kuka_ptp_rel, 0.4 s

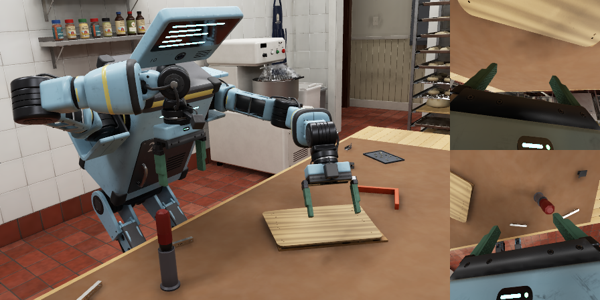R joints 155 53 -112 103 111 -92 46, 495 -300 1027, 0 0 -100, 0 -100 0, 110. L joints 110 9 -79 55 77 -57 0, 724 -4 876, 41 -41 -82, 71 71 0, 110. Torso joints 362. Base. Camera 1190 -922 1352, -64 71 -29, 75 65 -6

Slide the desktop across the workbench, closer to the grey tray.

L: PTP_REL {A1 -0.52, A2 -0.12, A3 -0.04, A4 -0.21, A5 -0.30, A6 0.43, A7 -0.12}
